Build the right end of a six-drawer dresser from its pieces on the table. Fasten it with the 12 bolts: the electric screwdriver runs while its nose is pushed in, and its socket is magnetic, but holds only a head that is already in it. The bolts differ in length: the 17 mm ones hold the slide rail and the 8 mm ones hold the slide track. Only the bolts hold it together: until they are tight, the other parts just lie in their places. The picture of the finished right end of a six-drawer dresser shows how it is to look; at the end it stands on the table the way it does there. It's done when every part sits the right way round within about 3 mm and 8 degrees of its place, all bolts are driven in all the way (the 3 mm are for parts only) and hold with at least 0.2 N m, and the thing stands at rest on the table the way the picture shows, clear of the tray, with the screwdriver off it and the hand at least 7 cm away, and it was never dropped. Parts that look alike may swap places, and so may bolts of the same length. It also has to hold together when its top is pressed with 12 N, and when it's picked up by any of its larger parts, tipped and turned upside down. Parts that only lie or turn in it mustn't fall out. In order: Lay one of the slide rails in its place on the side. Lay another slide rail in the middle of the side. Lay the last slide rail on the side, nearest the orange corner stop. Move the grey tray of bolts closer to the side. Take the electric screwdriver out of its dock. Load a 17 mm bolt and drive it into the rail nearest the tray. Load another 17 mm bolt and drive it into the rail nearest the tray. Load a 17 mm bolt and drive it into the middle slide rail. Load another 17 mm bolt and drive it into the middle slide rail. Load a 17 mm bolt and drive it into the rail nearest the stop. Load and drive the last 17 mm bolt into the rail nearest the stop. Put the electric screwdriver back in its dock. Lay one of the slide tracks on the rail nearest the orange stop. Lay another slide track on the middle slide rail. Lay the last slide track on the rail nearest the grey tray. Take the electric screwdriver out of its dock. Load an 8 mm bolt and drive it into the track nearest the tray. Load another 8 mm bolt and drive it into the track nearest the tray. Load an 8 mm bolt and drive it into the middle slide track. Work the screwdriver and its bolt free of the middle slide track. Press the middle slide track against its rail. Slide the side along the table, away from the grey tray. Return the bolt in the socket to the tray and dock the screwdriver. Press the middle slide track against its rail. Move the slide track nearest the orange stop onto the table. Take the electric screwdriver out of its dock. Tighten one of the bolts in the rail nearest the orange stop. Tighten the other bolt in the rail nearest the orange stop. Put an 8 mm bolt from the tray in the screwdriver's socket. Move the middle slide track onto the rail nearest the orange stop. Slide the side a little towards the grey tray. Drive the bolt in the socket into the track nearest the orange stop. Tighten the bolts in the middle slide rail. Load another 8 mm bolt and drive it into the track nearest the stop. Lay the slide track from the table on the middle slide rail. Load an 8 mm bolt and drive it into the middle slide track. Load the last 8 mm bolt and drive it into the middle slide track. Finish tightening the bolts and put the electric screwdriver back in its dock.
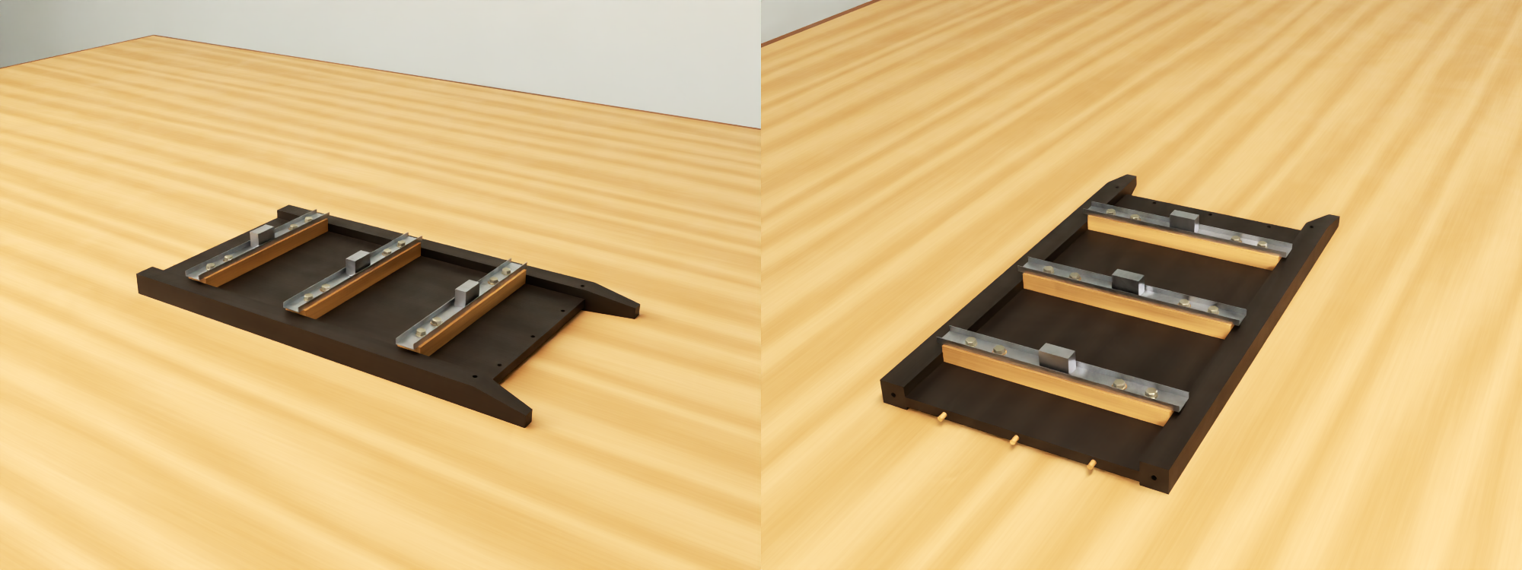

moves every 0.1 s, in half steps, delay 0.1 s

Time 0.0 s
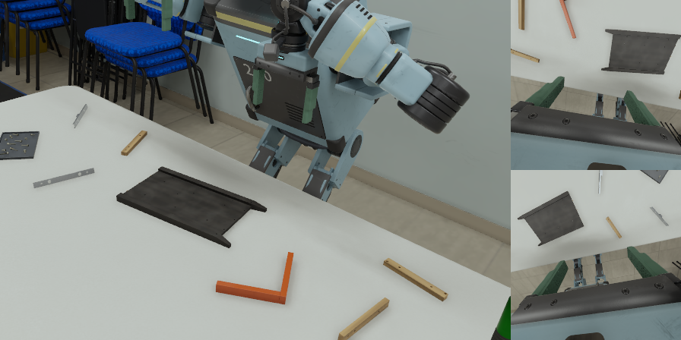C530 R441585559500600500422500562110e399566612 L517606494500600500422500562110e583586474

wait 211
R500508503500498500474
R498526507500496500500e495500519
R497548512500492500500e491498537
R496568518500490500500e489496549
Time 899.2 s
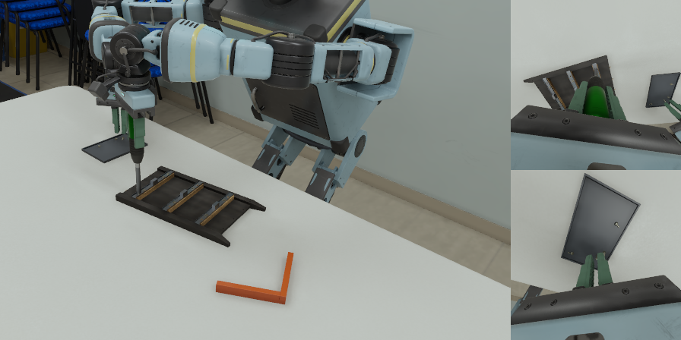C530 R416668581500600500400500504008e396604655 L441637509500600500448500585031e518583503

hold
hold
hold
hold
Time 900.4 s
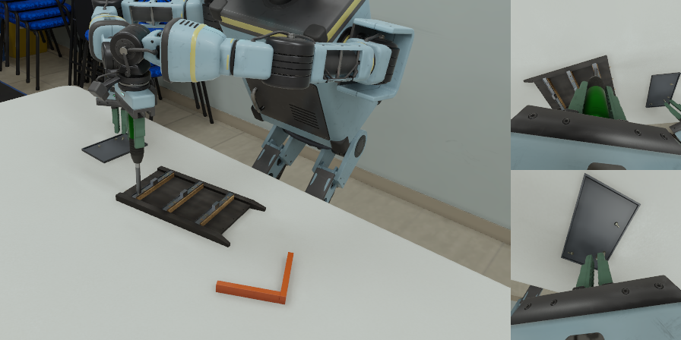C530 R416668581500600500400500504008e396604655 L441637509500600500448500585031e518583503

hold
hold
hold
hold
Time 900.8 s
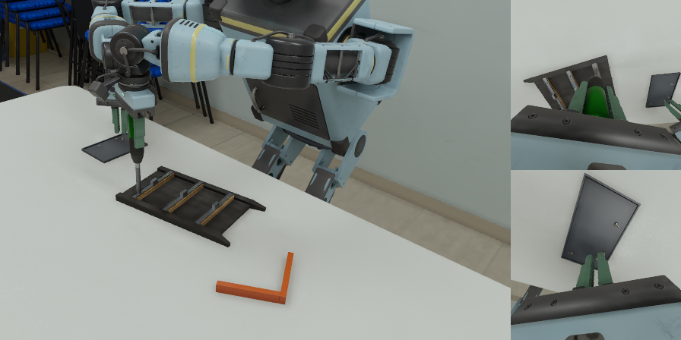C530 R416668581500600500400500504008e396604655 L441637509500600500448500585031e518583503

hold
hold
hold
hold
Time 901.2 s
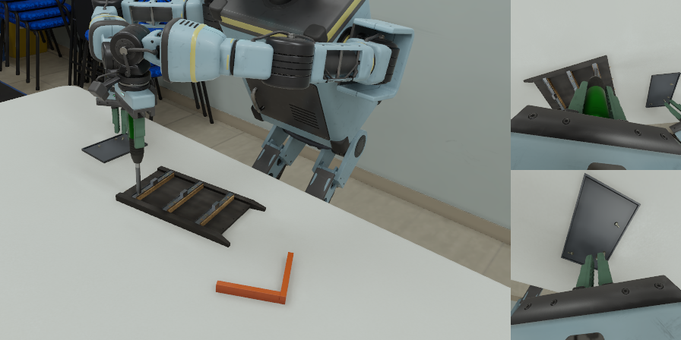C530 R416668581500600500400500504008e396604655 L441637509500600500448500585031e518583503

hold
hold
hold
hold
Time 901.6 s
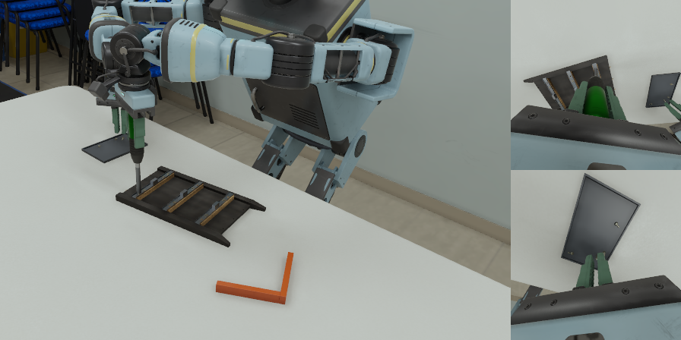C530 R416668581500600500400500504008e396604655 L441637509500600500448500585031e518583503

hold
hold
hold
hold
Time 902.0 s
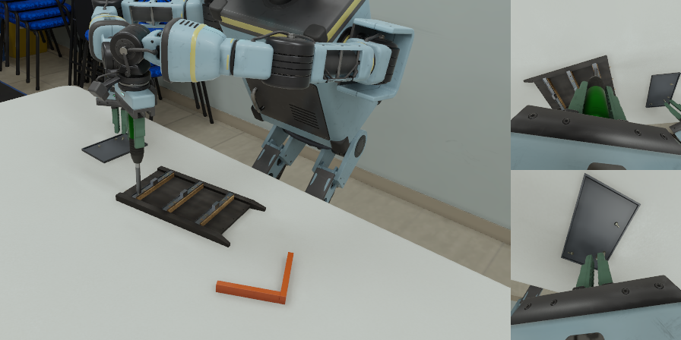C530 R416668581500600500400500504008e396604655 L441637509500600500448500585031e518583503

hold
hold
R500502500 L500502500
R500506500
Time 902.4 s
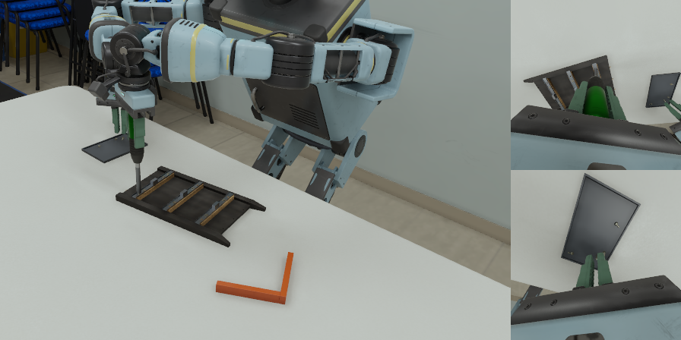C530 R416668581500600500400500504008e396604655 L441637509500600500448500585031e518583503

R500512500 L499504498
R498516501 L499508498
R500520503 L499510498
R500518503 L500510497
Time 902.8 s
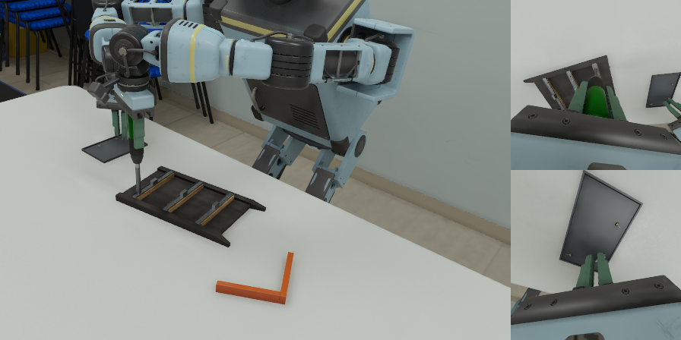C530 R416670581500600500400500504008e396605655 L441638509500600500448500585031e518584503

R500516500 L502510499
R500514500 L502510499
R500512500 L502510499
R499510498 L500510500
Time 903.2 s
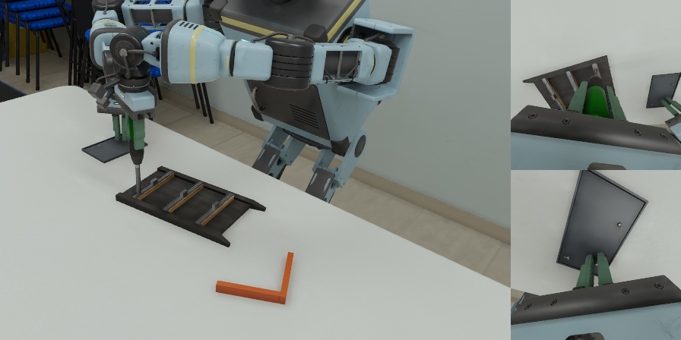C530 R416674582500600500400500504008e397606655 L441638509500600500448500585031e518584503

R500506497
R500504497
R500502500
R500502500500500500492
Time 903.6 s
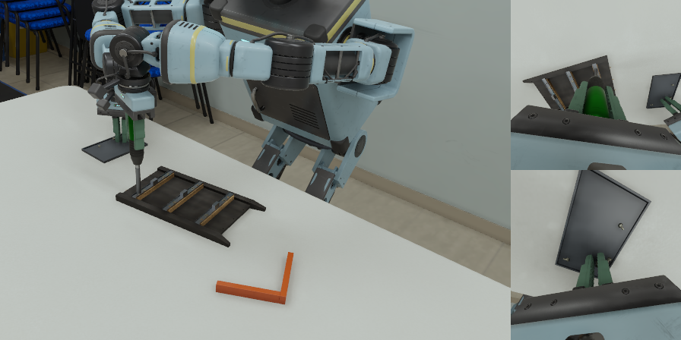C530 R416675581500600500400500504008e397607654 L441638510500600500448500585031e518584503

hold
hold
R497502500 L500510500
hold
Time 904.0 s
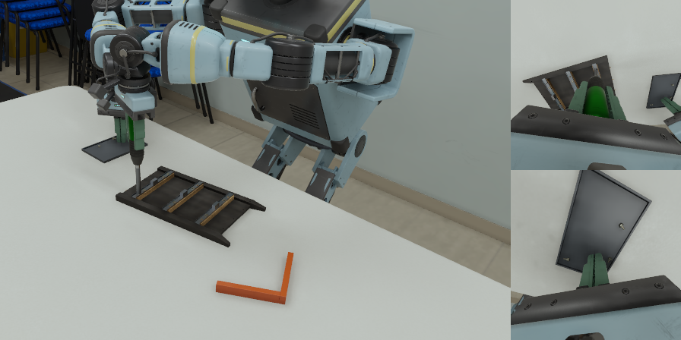C530 R417675581500600500400500504001e397607654 L441638509500600500448500585031e518584503

hold
hold
hold
hold
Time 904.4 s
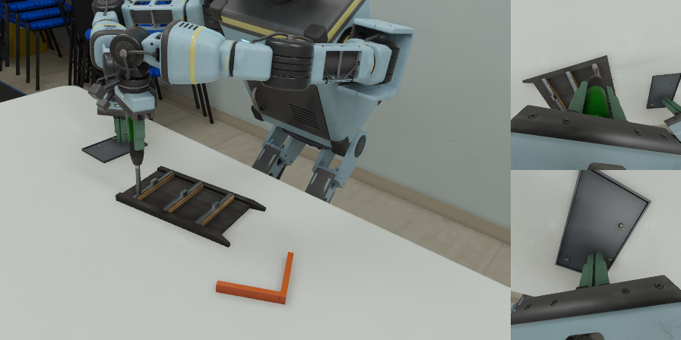C530 R416675581500600500400500504002e397607654 L441639510500600500448500585031e518584503

R499500498
R500494500
R500488500
R499482498
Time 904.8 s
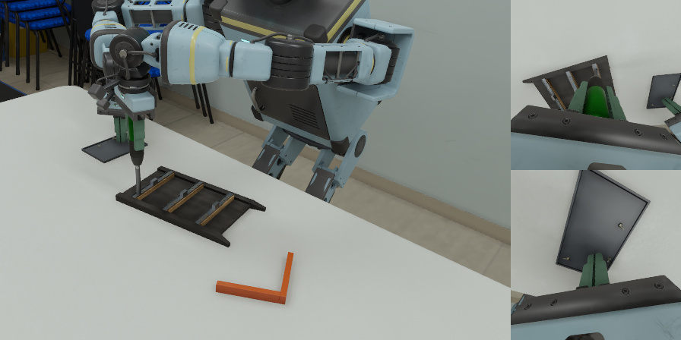C530 R416674581500600500400500504002e397607654 L441639509500600500448500585031e518584503

R499482498 L499508498
R500482500
R500488500
L502508499
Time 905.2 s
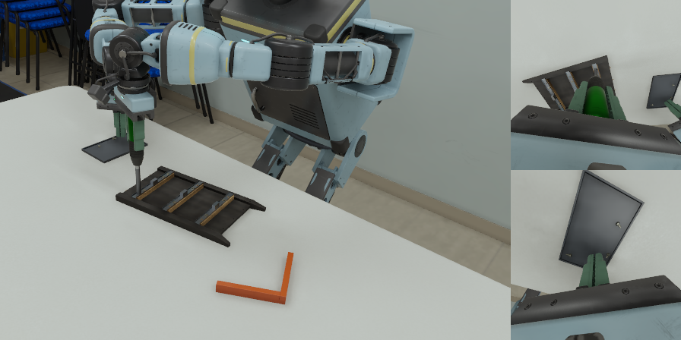C530 R416670581500600500400500504002e397605655 L441639509501600500447500585031e518584503

R499500498
L502508499
hold
hold
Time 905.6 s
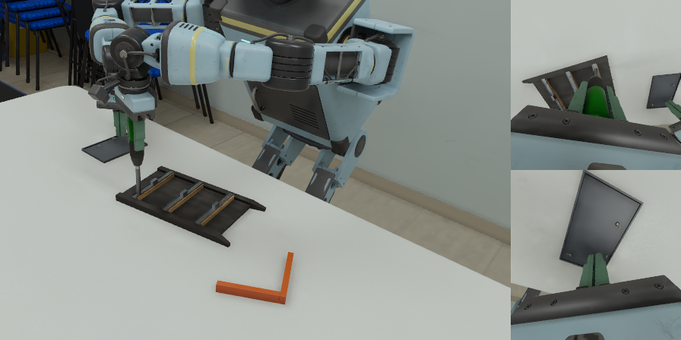C530 R416670581500600500400500504002e396605655 L441639509500600500448500585031e518584503

hold
hold
L500506500
L500504500
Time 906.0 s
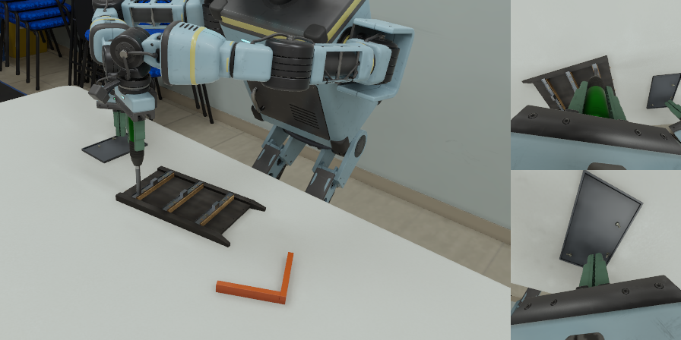C530 R416670581500600500400500504002e397605655 L441639509500600500448500585031e518584503

L500502500
L502500499
L502500499
hold
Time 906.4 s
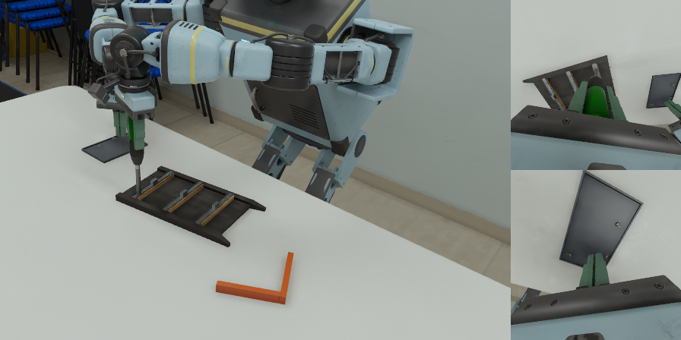C530 R416670581500600500400500504002e397605655 L441638509500600500448500585031e518584503

L500502500
hold
hold
hold
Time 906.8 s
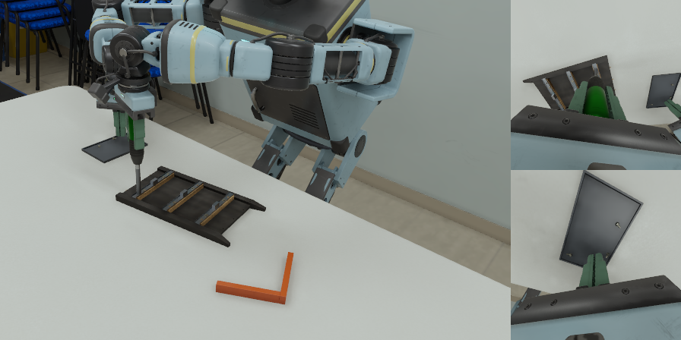C530 R416670581500600500400500504002e397605655 L441638509500600500448500585031e518584503

hold
hold
hold
hold
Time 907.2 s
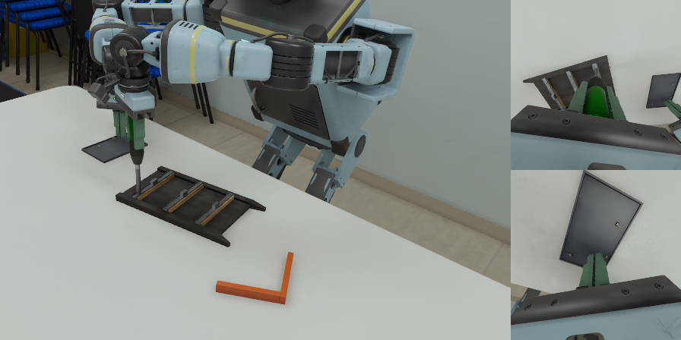C530 R416670581500600500400500504002e397605655 L441638509500600500448500585031e518584503

hold
hold
hold
hold
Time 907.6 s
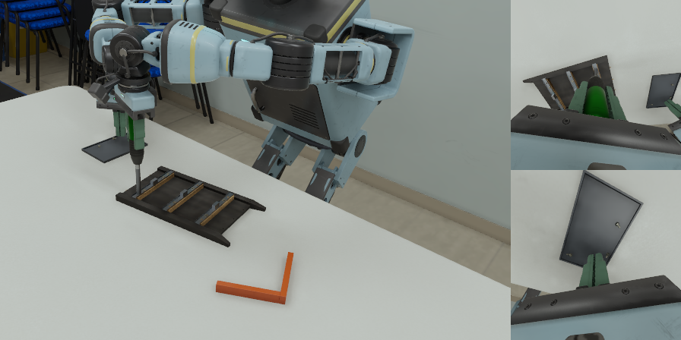C530 R416670581500600500400500504002e397605655 L441638509500600500448500585031e518584503

hold
hold
hold
hold
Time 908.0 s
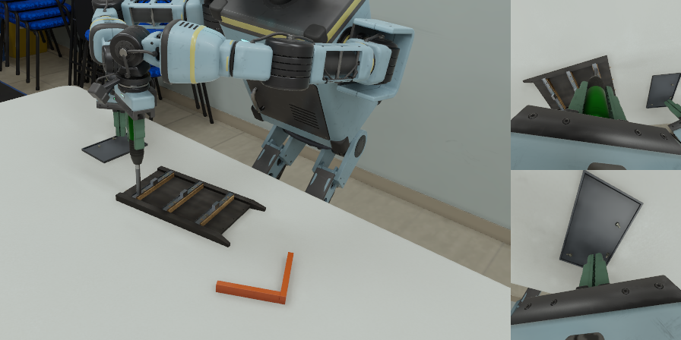C530 R416670581500600500400500504002e397605655 L441638509500600500448500585031e518584503

hold
hold
hold
hold
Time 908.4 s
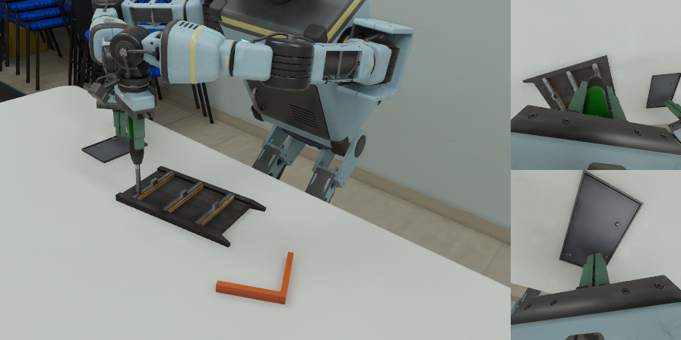C530 R416670581500600500400500504002e397605655 L441638509500600500448500585031e518584503

hold
hold
hold
hold
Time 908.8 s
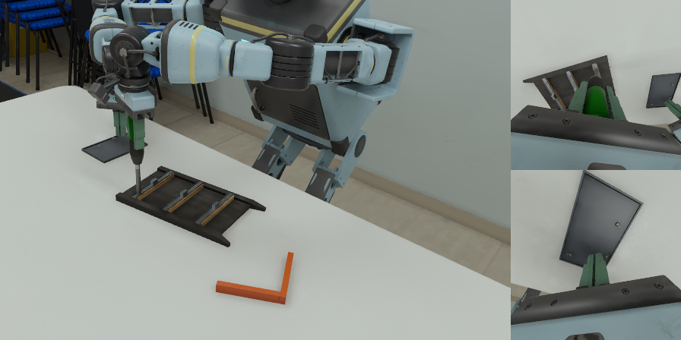C530 R416670581500600500400500504002e397605655 L441638509500600500448500585031e518584503

hold
hold
hold
hold
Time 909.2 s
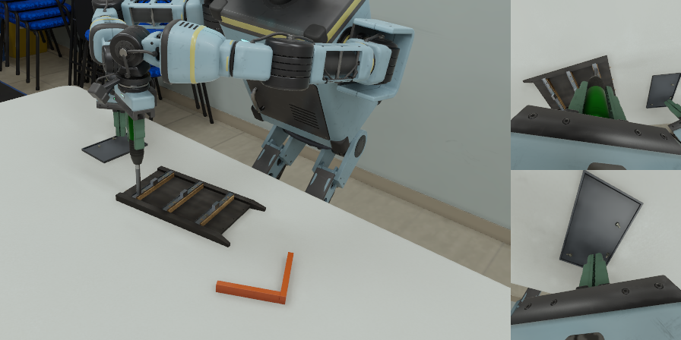C530 R416670581500600500400500504002e397605655 L441638509500600500448500585031e518584503

hold
hold
hold
hold
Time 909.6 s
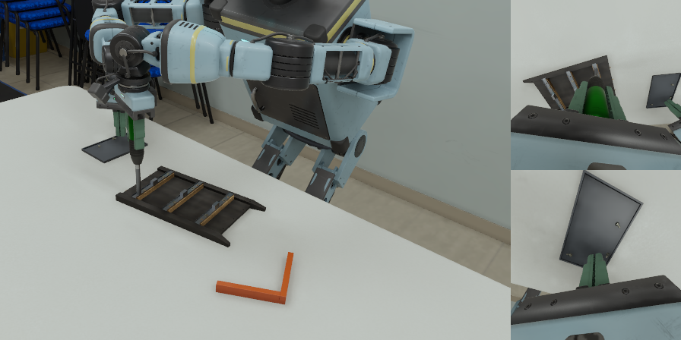C530 R416670581500600500400500504002e397605655 L441638509500600500448500585031e518584503

hold
hold
hold
hold
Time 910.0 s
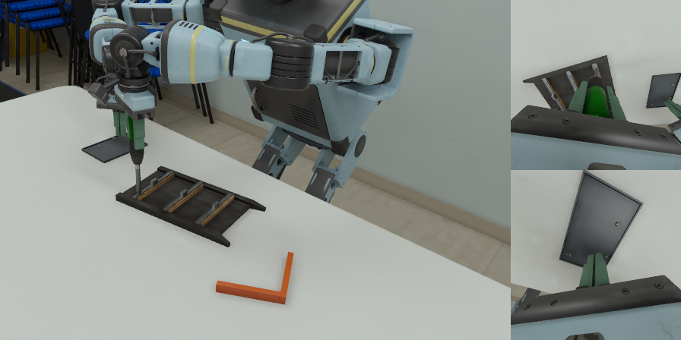C530 R416670581500600500400500504002e397605655 L441638509500600500448500585031e518584503

hold
hold
hold
hold
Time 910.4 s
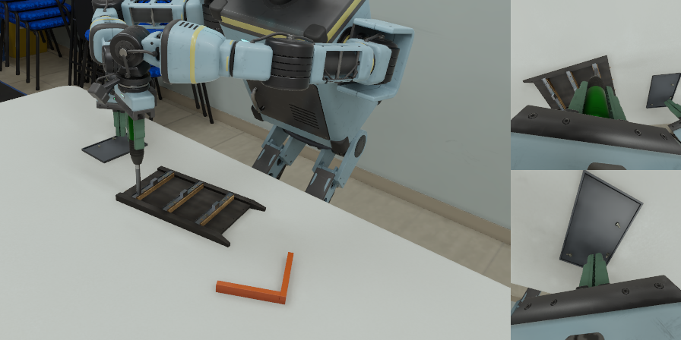C530 R416670581500600500400500504002e397605655 L441638509500600500448500585031e518584503

hold
hold
hold
hold
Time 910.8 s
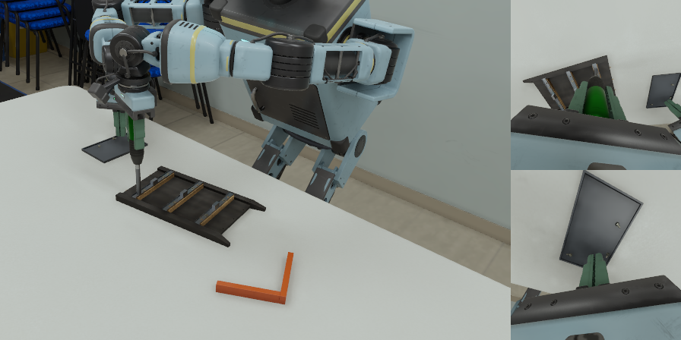C530 R416670581500600500400500504002e397605655 L441638509500600500448500585031e518584503

hold
hold
hold
hold
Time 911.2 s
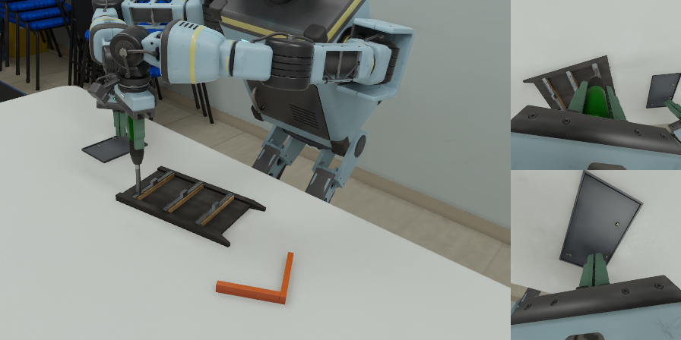C530 R416670581500600500400500504002e397605655 L441638509500600500448500585031e518584503

hold
hold
hold
hold
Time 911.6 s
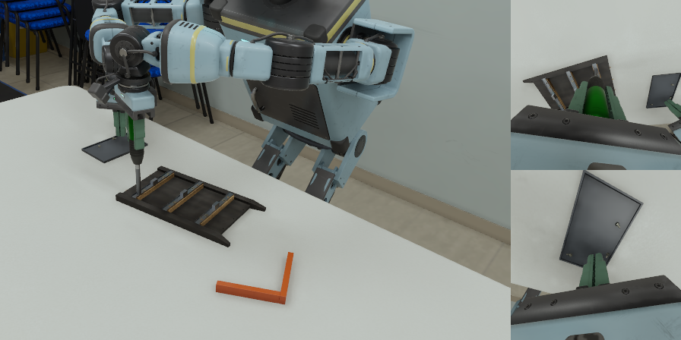C530 R416670581500600500400500504002e397605655 L441638509500600500448500585031e518584503

hold
hold
hold
hold
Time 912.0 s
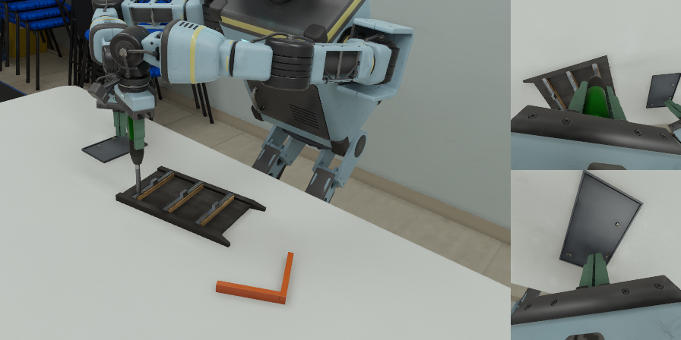C530 R416670581500600500400500504002e397605655 L441638509500600500448500585031e518584503

R500498500
R500484500
R502464499499502498500 L499500498
R515450490492524486500 L502498503494500502500
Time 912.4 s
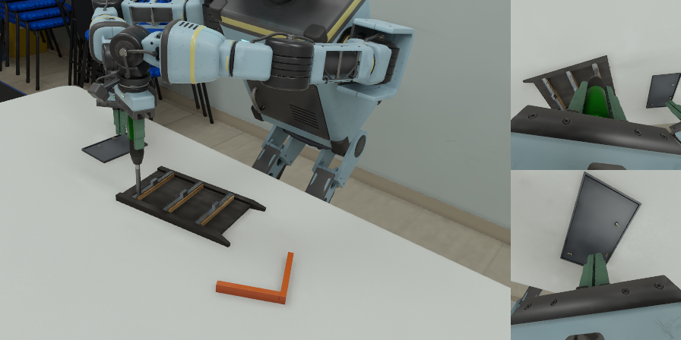C530 R416667581500600500400500504002e396605655 L441638509500600500448500585031e518584503

R533446477483550472500 L507498512488500507500
R547454466481568459500 L510500520479500512500
R556466461482576448500e505496526 L514502525473500514500
R555470460487578441500 L517506528471500515500e519468492
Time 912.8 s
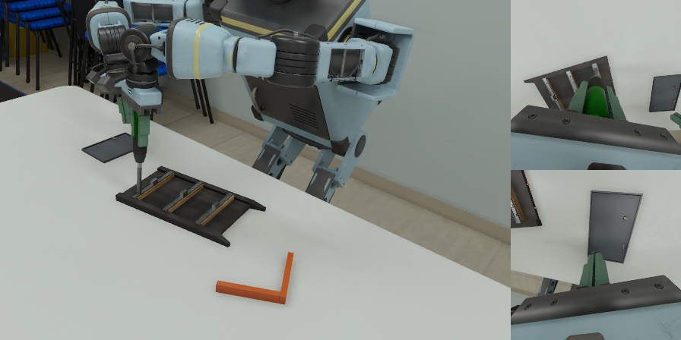C530 R424657576519597485412524540002e397603659 L443638513495599489448506585031e520582501

R554466458492576435500 L518506526471500515500
R555466457498572430500 L519508528470500516500
R558470457504568428500 L519510528471500515500
R561472455509562424500 L516508523477500513500
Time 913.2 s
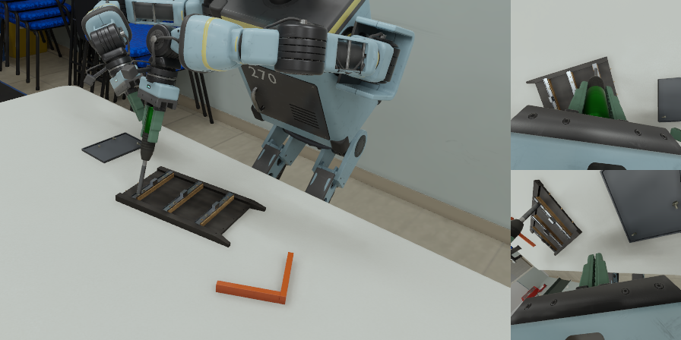C530 R436650567548580463465556575002e398603663 L447640519482593468447518583031e523576500

R566476451514556420500 L511504517483498508500
R570482450517550418500 L505498509
R573488450522544414500 L502492503
R576494451525536412500 L500484500e502486503
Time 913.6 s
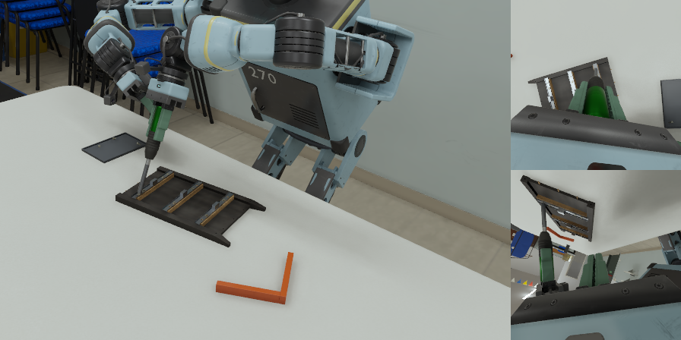C530 R451645557569550447530547583002e398608662 L449641522478589459445523580031e522573502

R575500449525528415500 L499476498502502499500
R558504457519518437500 L505468503508502497500
R539504469510510467500e503534468 L518462514512500493500
R528502478505504483500 L533446523520498490500
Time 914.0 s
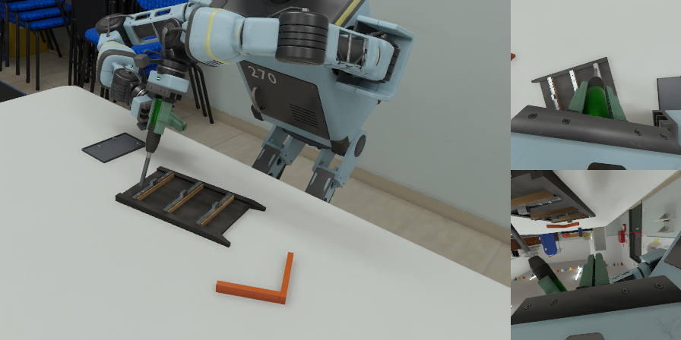C530 R464645547577520440560508579002e400621654 L450635523479590463446521581031e524571502

R524502481504502489500 L545430528526500485500e531472488
R522502483503502490500 L551416529530500484500
R520504484503502490500 L550412532530500484500
R519504482 L550412532529500482500
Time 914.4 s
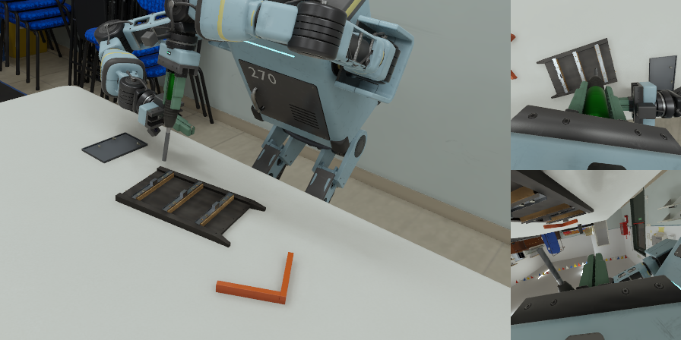C530 R469645543578515439562501578002e400624649 L459620529490598481447510584031e530566499

R519504485 L550416532529500482500
R519504485 L546444533521500488500e520482497
R517502486 L539480530511500494500
R511500491 L524500521505500496500
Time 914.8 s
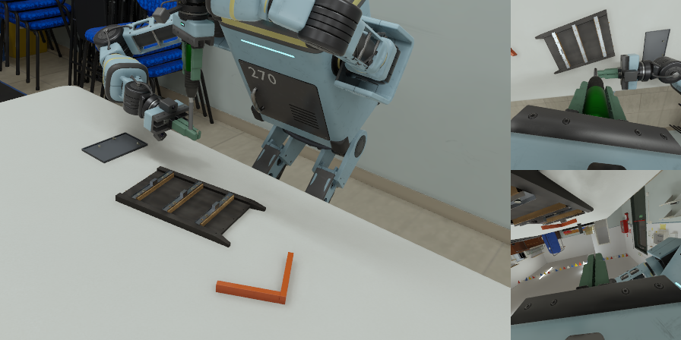C530 R473646539578514438562500578002e400627644 L470606536499600499448501585031e535562498

R503500498
hold
hold
hold
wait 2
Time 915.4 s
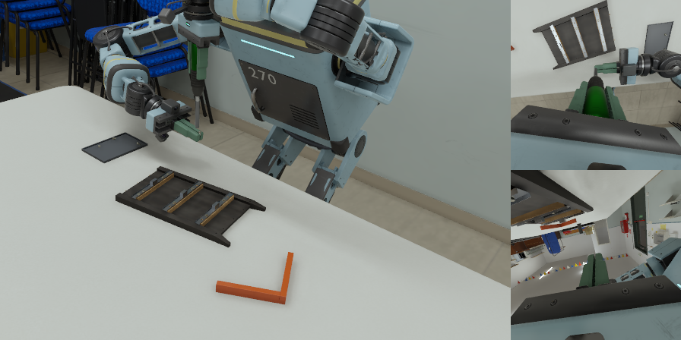C530 R474646539578514438562500578002e400627642 L471607537500600500448500585031e536562497

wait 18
L504502502
L508506504
L509508505
L507506505
hold
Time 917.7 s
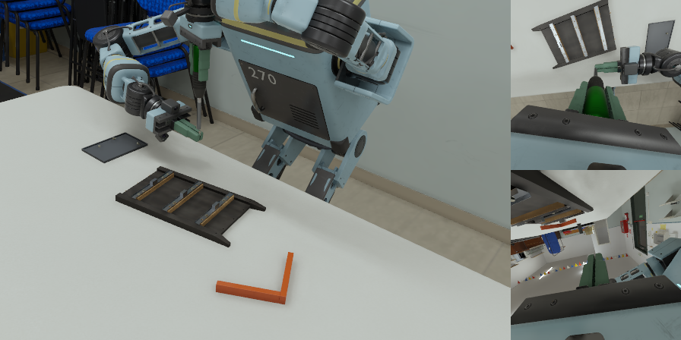C530 R474646539578514438562500578002e400627642 L473608538500600500448500585031e537562497

L501500502
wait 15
L500500500
L500502500
L500506500
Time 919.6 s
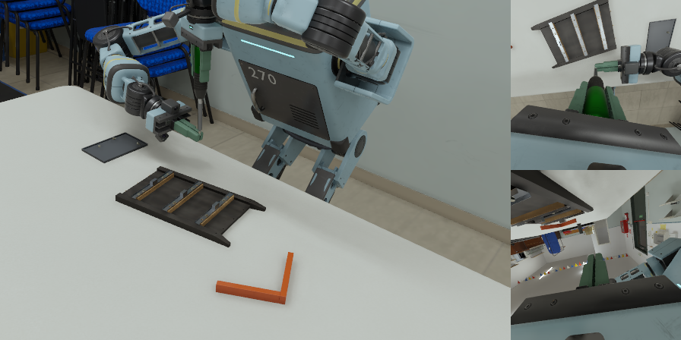C530 R474646539578514438562500578002e400627642 L473608539500600500448500585031e537563496

L500508500
L500508500
R500498500 L502508499
L502510499
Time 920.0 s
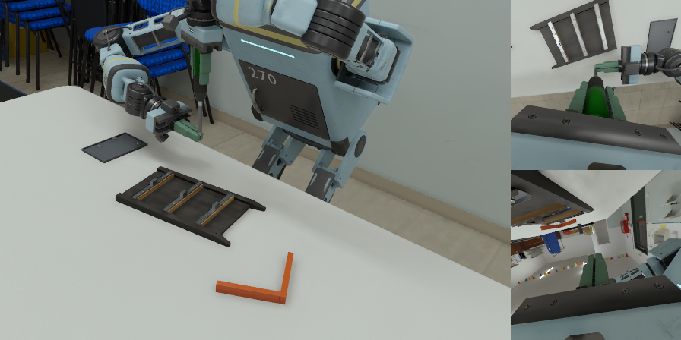C530 R474646539577514438562500578002e400627642 L473610539500600500448500585031e537563496

L502512499
L500512500
hold
L498508501
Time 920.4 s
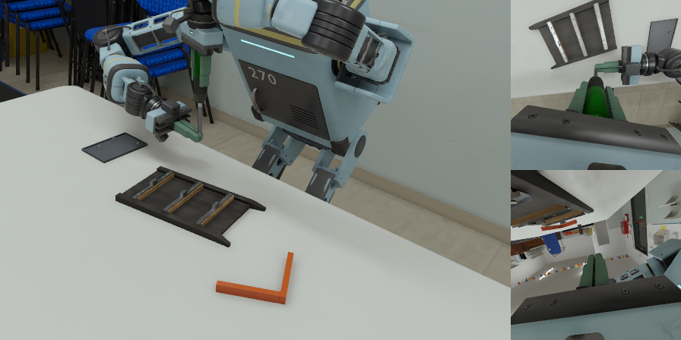C530 R474646539577515438562500578002e400627642 L473611538500600500448500585031e537564496

hold
hold
L498502501
L500498503
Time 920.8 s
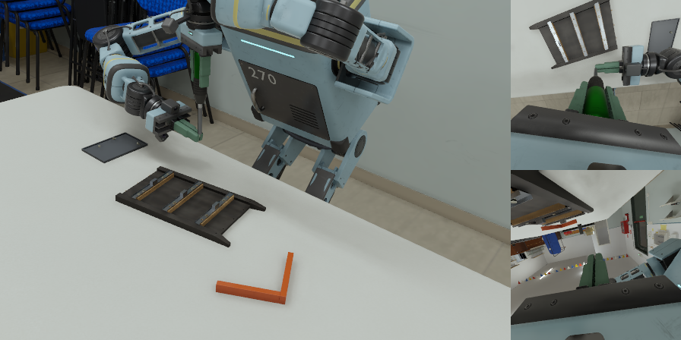C530 R474646539577515438562500578002e400627642 L473612538501600500448501585031e536564496

L500494503
L500492503
hold
hold
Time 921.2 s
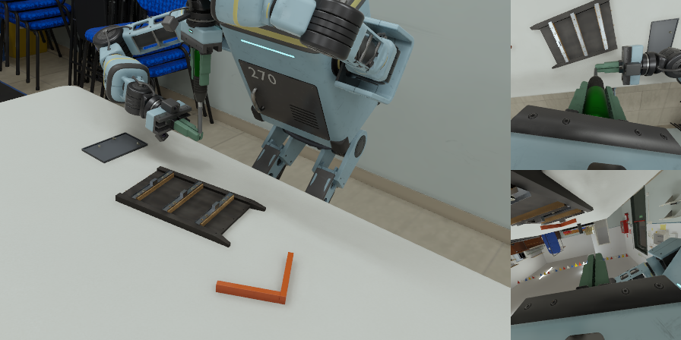C530 R474645539578514438562500578002e400627642 L473610539501600499448501585031e536564496

hold
hold
hold
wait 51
R502502499500500500514
